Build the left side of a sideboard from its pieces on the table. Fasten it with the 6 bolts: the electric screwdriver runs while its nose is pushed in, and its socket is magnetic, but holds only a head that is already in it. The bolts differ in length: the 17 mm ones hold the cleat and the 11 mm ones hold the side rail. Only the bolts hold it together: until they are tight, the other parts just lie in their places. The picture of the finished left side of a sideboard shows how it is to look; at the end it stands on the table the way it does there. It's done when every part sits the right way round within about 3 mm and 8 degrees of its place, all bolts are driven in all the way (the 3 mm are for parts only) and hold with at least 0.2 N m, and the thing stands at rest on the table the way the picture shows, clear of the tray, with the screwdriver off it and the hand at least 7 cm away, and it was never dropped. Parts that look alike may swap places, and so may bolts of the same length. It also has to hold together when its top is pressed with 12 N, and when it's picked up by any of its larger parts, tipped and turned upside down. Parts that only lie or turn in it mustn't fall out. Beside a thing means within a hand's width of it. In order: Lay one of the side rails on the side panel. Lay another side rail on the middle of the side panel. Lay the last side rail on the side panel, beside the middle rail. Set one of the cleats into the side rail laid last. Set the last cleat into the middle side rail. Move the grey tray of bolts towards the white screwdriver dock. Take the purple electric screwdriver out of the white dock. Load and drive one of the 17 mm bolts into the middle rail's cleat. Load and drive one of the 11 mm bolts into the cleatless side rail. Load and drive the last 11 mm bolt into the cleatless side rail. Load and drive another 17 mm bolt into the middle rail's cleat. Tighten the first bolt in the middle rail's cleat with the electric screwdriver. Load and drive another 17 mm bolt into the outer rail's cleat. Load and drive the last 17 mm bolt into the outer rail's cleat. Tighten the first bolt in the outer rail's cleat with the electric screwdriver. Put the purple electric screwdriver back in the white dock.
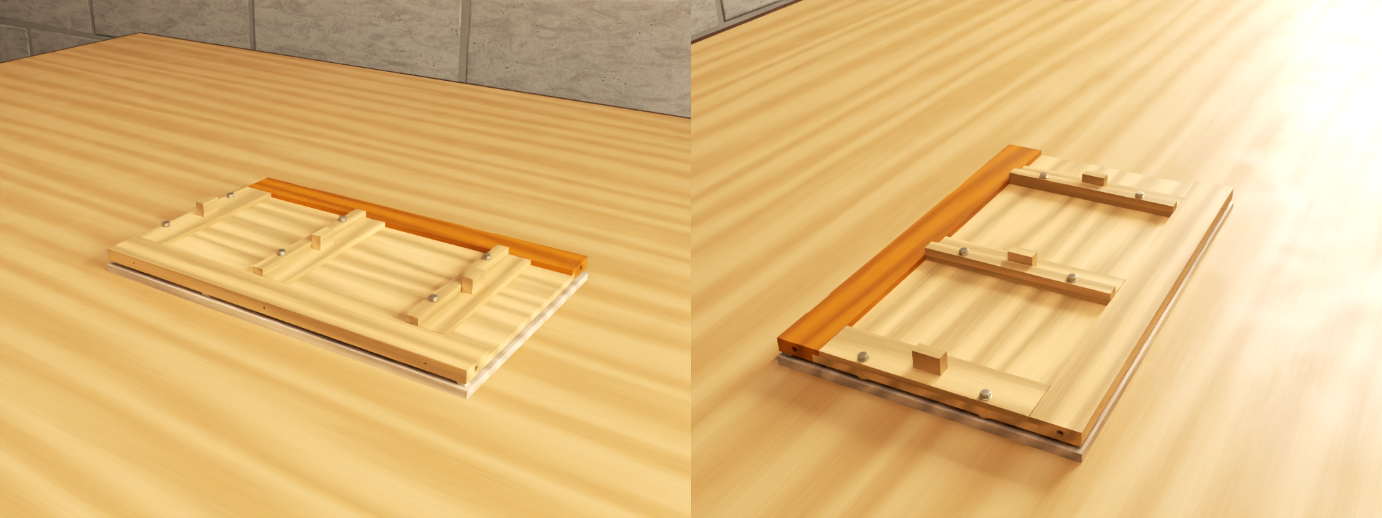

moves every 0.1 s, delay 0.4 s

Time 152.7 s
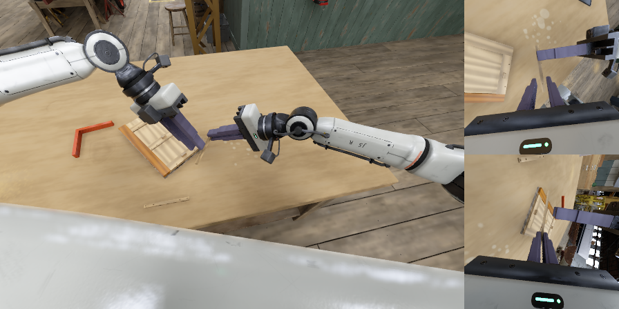C557 R485602336417549527454413515006e605562279 L479598320546588486584452474026e385541288

L502503500
L501502499
L500501499
hold
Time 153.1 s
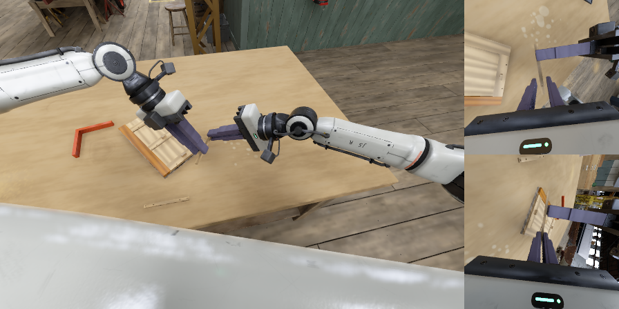C557 R485602336417549527454413515006e606562279 L481601320546588486584452474026e386542289

L500500500500500500474
hold
hold
hold
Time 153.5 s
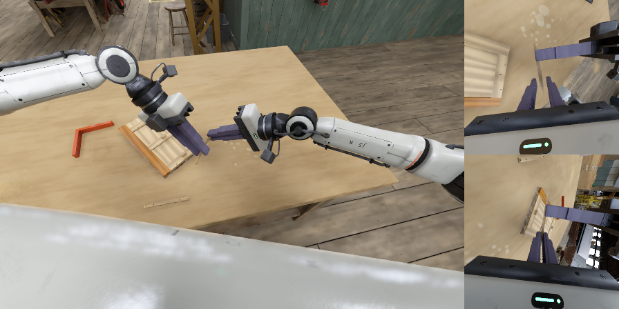C557 R485602336417549527454413515006e606562279 L482602319546588486584452474026e386542289

hold
hold
hold
hold
hold
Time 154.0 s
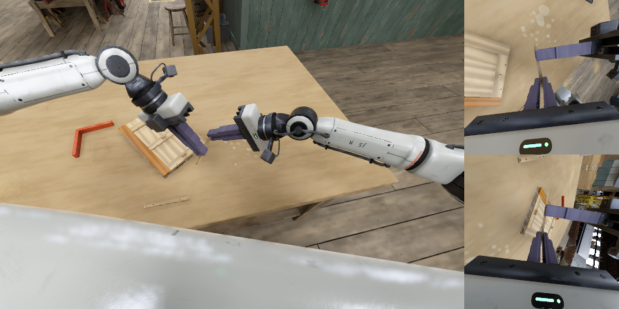C557 R485602336417549527454413515006e606562279 L482602319546588486584452474009e386542289

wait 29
R500500500500499500500
hold
hold
hold
R500500500500500500518
hold
hold
